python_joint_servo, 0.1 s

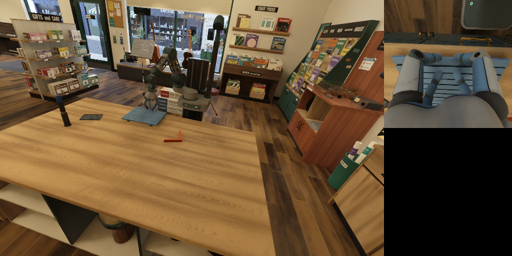R joints 110 -86 22 120 3 36 -73, 308 -312 53, 1 -5 -100, 69 72 -3, 45, tips 0 -32 157, 32 0 157, 0 32 157, -32 0 158. Torso joints 537. Base. Camera 1578 340 695, -84 -16 -51, -24 96 10
arm.servo_j([1.925, -1.500, 0.388, 2.090, 0.055, 0.634, -1.272])
arm.gripper.move(0.045)
arm.move_thumb(0.000, -0.032, 0.157)
arm.move_index(0.032, 0.000, 0.157)
arm.move_middle(0.000, 0.032, 0.157)
arm.move_ring(-0.032, 0.000, 0.158)
torso.move(0.537)
base.move(0.000, 0.000, 0.000)

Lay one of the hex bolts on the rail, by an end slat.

arm.servo_j([1.882, -1.461, 0.361, 2.031, 0.044, 0.736, -1.264])
